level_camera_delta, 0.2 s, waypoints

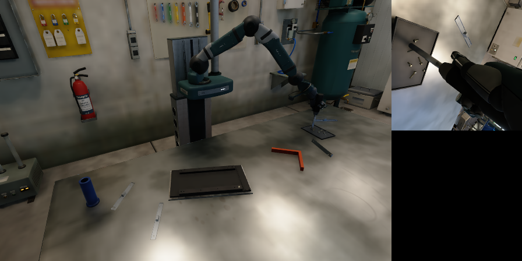R 667 463 1031, 41 50 -76, 68 39 62, 0, tips 67 96 77, 22 35 76, 5 34 71. Base. Camera 600, -2 47 88, 100 5 0

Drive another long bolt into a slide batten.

R500501501500500500500t497500502i500501492m500503490 B500500500
